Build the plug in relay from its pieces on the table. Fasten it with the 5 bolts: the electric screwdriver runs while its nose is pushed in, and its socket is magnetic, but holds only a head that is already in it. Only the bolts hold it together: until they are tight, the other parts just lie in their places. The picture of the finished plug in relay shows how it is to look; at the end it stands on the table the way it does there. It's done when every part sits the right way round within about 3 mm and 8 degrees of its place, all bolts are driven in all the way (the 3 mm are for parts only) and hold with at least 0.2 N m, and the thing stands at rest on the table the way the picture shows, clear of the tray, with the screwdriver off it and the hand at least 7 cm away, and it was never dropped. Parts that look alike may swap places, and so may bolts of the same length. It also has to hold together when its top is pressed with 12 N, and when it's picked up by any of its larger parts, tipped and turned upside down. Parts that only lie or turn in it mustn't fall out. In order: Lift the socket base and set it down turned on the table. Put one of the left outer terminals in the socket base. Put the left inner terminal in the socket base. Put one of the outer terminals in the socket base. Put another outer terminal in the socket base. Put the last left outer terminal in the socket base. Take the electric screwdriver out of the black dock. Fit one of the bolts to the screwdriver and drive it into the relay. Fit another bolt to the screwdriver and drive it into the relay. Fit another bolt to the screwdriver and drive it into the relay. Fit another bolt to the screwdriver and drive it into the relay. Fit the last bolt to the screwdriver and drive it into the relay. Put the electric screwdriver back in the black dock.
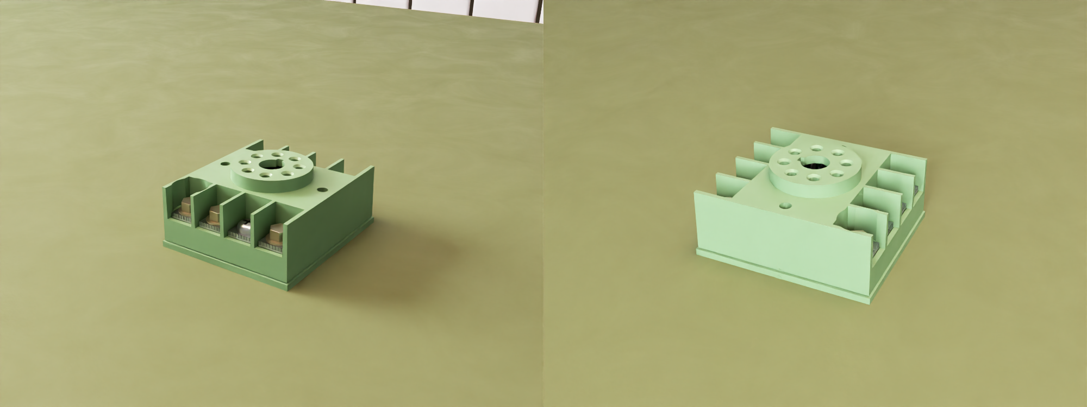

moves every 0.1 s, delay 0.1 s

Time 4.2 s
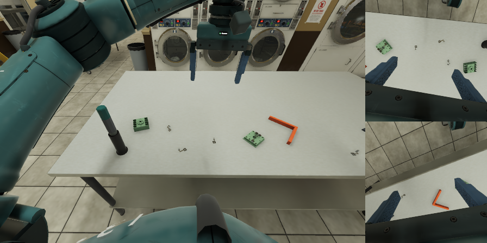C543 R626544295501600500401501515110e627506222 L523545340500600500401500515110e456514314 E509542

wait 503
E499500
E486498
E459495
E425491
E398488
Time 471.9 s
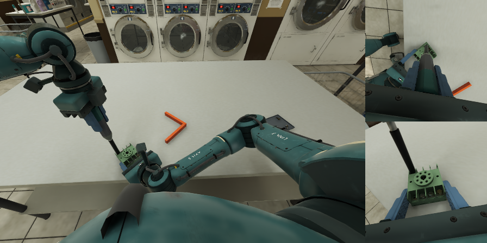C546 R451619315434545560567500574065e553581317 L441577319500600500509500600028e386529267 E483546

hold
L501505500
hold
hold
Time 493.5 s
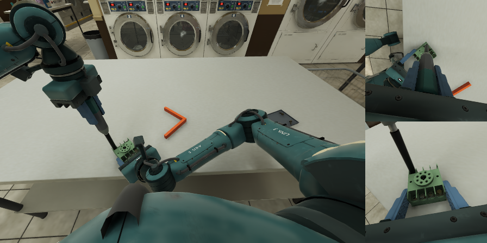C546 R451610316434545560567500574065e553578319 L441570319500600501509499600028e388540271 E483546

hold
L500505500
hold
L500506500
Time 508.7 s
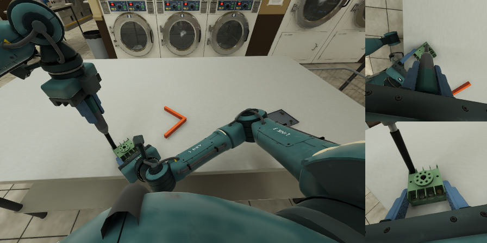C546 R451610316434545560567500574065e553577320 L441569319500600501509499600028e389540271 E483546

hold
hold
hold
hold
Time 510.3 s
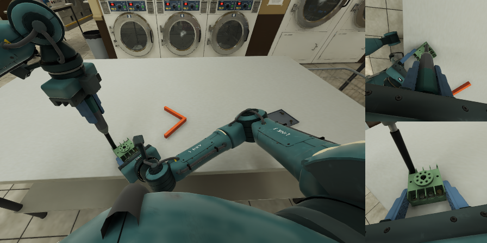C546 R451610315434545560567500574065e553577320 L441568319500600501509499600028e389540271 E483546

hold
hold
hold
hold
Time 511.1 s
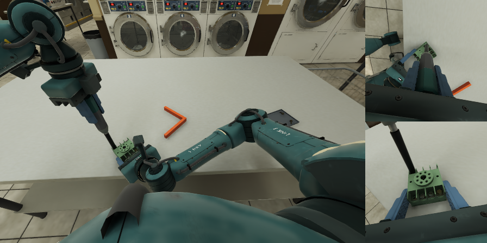C546 R451610315434545560567500574065e553577320 L441568319500600501509499600028e389540271 E483546

hold
L499505500
hold
L500506500
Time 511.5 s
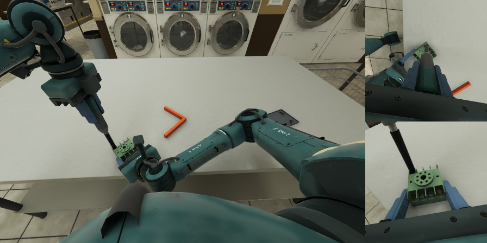C546 R451610315434545560567500574065e553577320 L441568319500600501509499600028e389540271 E483546

L500506500
hold
hold
hold
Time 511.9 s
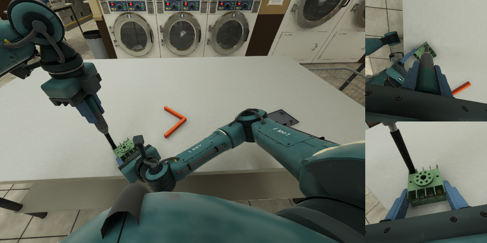C546 R451610315434545560567500574065e553577320 L441568319500600501509499600028e389540271 E483546

hold
hold
hold
hold
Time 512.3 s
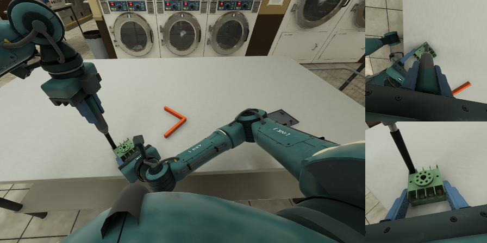C546 R451610315434545560567500574065e553577320 L441568319500600501509499600028e389540271 E483546

hold
hold
hold
hold
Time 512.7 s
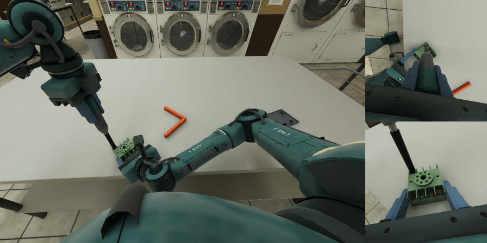C546 R451610315434545560567500574065e553577320 L441568319500600501509499600028e389540271 E483546

hold
hold
hold
hold
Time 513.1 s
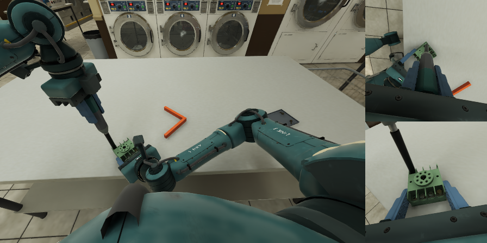C546 R451610315434545560567500574065e553577320 L441568319500600501509499600028e389540271 E483546

hold
hold
hold
hold
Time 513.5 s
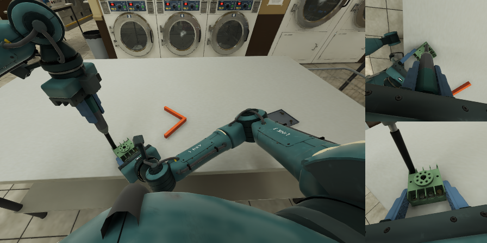C546 R451610315434545560567500574065e553577320 L441568319500600500509499600028e389540271 E483546

hold
hold
hold
hold
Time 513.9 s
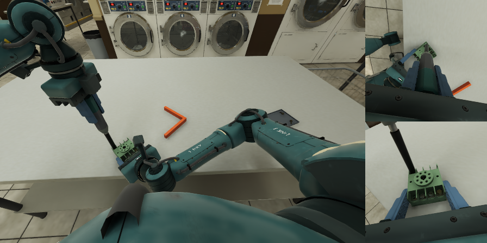C546 R451610315434545560567500574065e553577320 L441568319500600501509499600028e389540271 E483546

hold
hold
hold
hold
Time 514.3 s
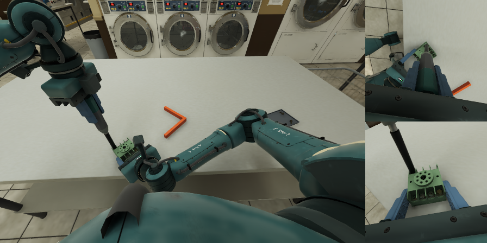C546 R451610315434545560567500574065e553577320 L441568319500600501509499600028e389540271 E483546

hold
hold
hold
L500505500
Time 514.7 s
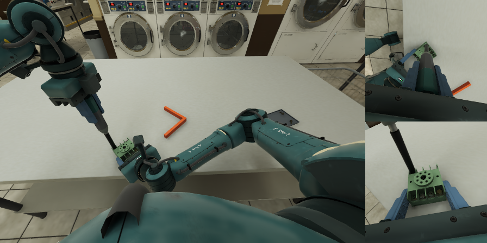C546 R451610315434545560567500574065e553577320 L441568319500600501509499600028e389540271 E483546

hold
L499506500
hold
hold
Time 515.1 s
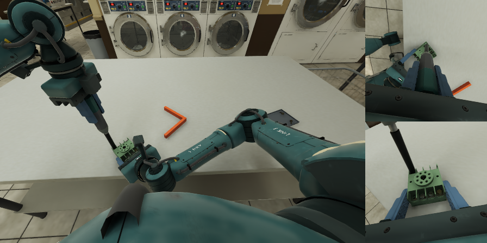C546 R451610315434545560567500574065e553577320 L441568319500600501509499600028e389540271 E483546

hold
hold
hold
L500507500
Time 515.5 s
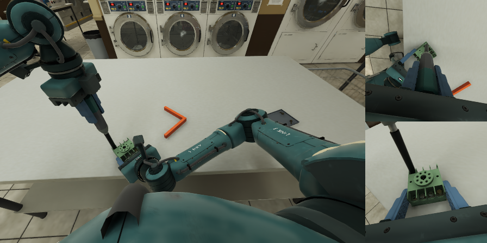C546 R451610315434545560567500574065e553577320 L441568319500600501509499600028e389540271 E483546

L500506500
hold
hold
hold
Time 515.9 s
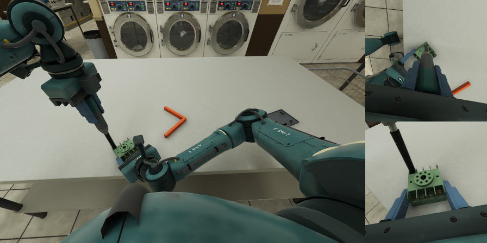C546 R451610315434545560567500574065e553577320 L441568319500600501509499600028e389540271 E483546

hold
hold
hold
hold
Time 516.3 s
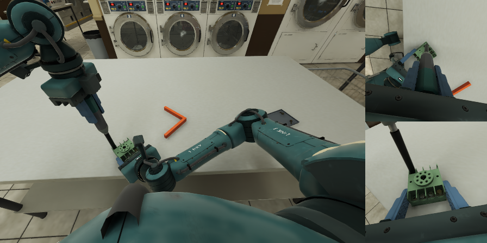C546 R451610315434545560567500574065e553577320 L441568319500600501509499600028e389540271 E483546

hold
hold
hold
hold
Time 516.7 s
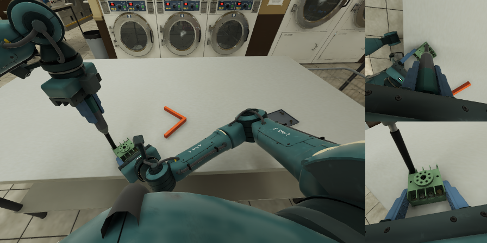C546 R451610315434545560567500574065e553577320 L441568319500600501509499600028e389540271 E483546

hold
hold
hold
hold
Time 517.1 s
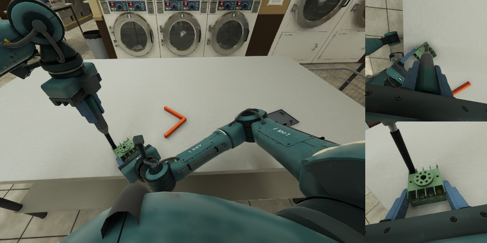C546 R451610315434545560567500574065e553577320 L441568319500600501509499600028e389540271 E483546

hold
hold
hold
hold
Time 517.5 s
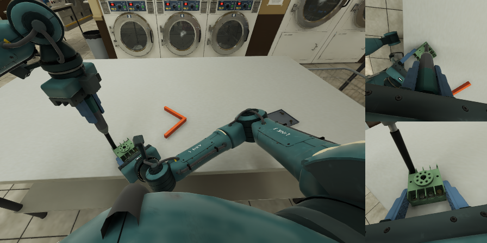C546 R451610316434545560567500574065e553577320 L441568319500600501509499600028e389540271 E483546

hold
L499505500
hold
L500506500
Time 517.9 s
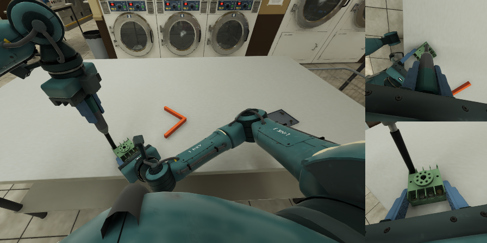C546 R451610315434545560567500574065e553577320 L441568319500600501509499600028e389540271 E483546

L500506500
hold
hold
hold
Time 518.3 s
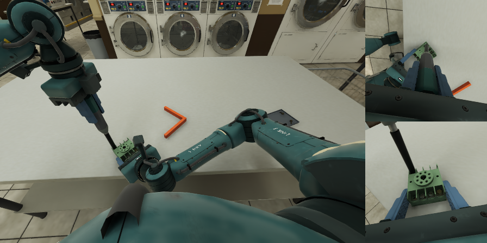C546 R451610315434545560567500574065e553577320 L441568319500600501509499600028e389540271 E483546

hold
hold
hold
hold
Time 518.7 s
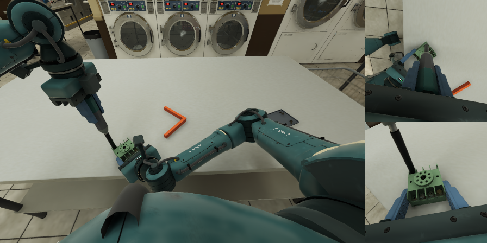C546 R451610315434545560567500574065e553577320 L441568319500600501509499600028e389540271 E483546

hold
hold
hold
hold
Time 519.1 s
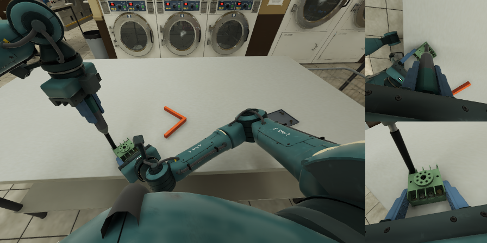C546 R451610316434545560567500574065e553577320 L441568319500600501509499600028e389540271 E483546

hold
hold
hold
hold
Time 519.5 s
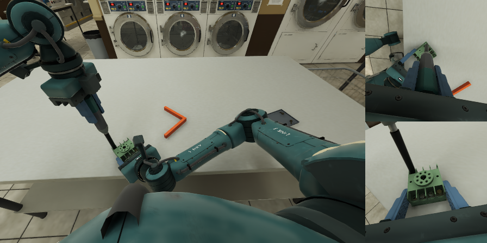C546 R451610315434545560567500574065e553577320 L441568319500600501509499600028e389540271 E483546

hold
hold
hold
hold
